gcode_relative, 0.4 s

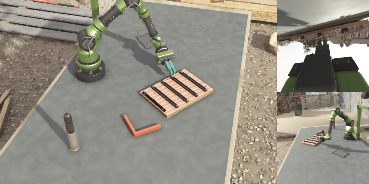R 445 60 57, 59 -73 -34, 78 63 0, 5. Camera 716 -1380 1203, -23 71 -66, 96 29 -2

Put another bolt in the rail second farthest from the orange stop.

G91 G1 X0.9 Y1.0 Z-4.5 A0.0 B0.0 C0.0 S4.8
